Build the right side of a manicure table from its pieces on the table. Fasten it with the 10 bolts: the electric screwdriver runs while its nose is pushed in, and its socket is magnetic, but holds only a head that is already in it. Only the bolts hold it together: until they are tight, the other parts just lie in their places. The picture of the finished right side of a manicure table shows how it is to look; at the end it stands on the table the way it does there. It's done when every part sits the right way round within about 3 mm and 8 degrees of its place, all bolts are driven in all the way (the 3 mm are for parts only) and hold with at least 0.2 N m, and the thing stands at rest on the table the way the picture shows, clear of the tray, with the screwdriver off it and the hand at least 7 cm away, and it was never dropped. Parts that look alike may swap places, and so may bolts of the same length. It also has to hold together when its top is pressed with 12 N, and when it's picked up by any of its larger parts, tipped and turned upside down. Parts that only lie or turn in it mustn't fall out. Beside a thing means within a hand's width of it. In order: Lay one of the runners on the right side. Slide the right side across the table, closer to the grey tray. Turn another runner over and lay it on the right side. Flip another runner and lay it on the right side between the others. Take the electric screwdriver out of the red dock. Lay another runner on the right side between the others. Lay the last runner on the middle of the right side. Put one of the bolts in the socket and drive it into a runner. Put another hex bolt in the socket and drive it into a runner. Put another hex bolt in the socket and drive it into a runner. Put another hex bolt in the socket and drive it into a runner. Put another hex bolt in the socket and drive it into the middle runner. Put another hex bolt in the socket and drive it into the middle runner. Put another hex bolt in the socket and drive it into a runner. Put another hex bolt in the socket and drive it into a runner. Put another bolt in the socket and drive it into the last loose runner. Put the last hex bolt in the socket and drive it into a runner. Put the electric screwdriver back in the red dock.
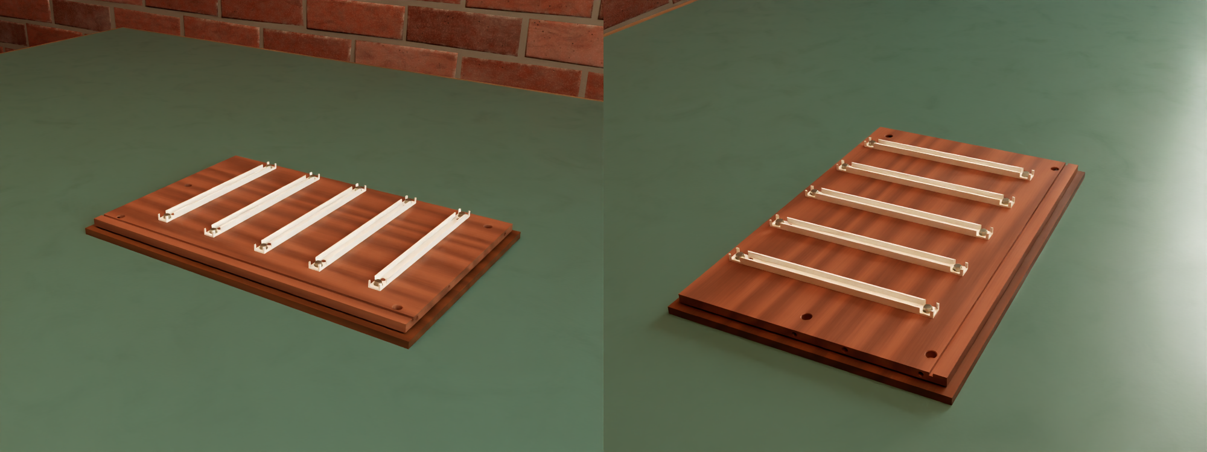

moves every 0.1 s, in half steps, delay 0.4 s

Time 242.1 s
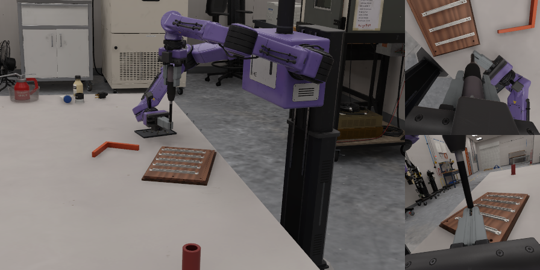C517 R473643742553501415415500447003e483595845 L473605742499600500416499554032e529554679

hold
R501498497 L501504496
R500500500500500500500 L503498501
hold
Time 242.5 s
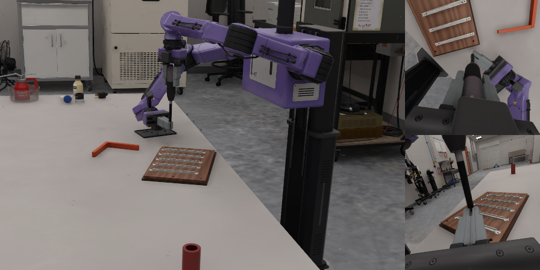C517 R473643742553501415415500447003e483595845 L473605742499600500416499554032e529554679

hold
R501498502
hold
hold
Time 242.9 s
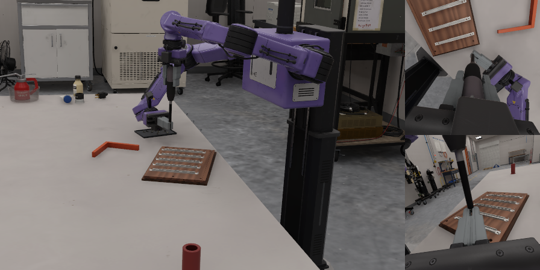C517 R473643741553501415415500447003e483595845 L473605742499600500416499554032e529554679

hold
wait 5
R500498500500500500514
R500498500500500500507
L502498499
